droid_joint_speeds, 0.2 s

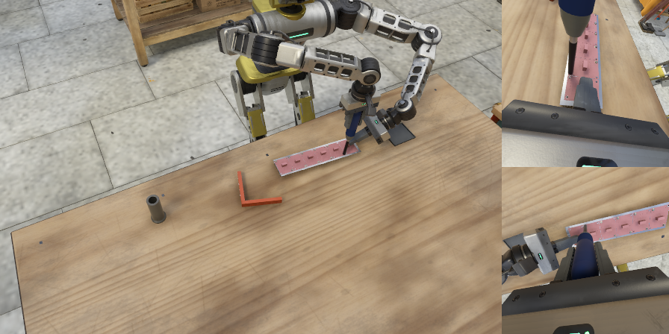R joints 118 -1 -112 73 -56 79 65, 451 54 933, 0 0 -100, 0 -100 0, 32. L joints 80 53 -103 97 -36 44 -86, 426 92 798, -7 -84 -54, -100 8 0, 0. Torso joints 297. Base. Camera 1167 -568 1876, -56 21 -80, 35 94 0

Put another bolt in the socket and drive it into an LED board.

[-0.01, 0.00, 0.00, 0.00, 0.00, -0.01, 0.00, 1.00, 0.00, 0.00, 0.00, 0.00, 0.00, 0.00, 0.00, 1.00, 0.000, 0.000, 0.000, 0.00]
